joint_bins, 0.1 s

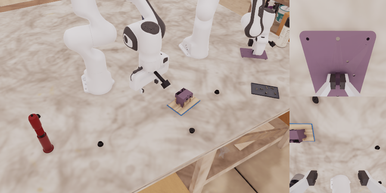R joints -10 -23 30 155 16 47 -8, 425 -236 1001, 0 0 -100, 26 -97 0, 79. L joints -47 11 -4 162 7 7 -6, 282 645 809, 0 0 -100, 78 -62 0, 7. Camera 1108 -634 1705, -63 34 -70, 48 88 0

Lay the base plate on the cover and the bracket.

128 128 128 128 128 128 128 252 135 121 130 132 124 132 130 0
